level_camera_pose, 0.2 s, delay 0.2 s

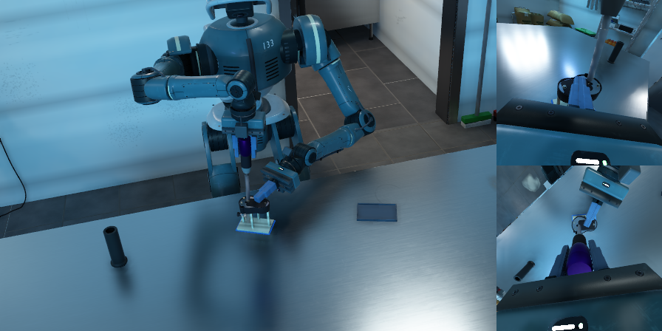R -98 873 1427, -6 100 7, 98 7 -16, 35. L -76 1036 1439, -69 19 -70, -71 0 70, 0. Base. Camera 1130, -6 54 84, 99 10 0
R476718607494600507598507484035 L481759610431519430429500570000 B500500500

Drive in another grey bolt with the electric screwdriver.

R476719607494600507598507484000 L481760610431521430429500570000
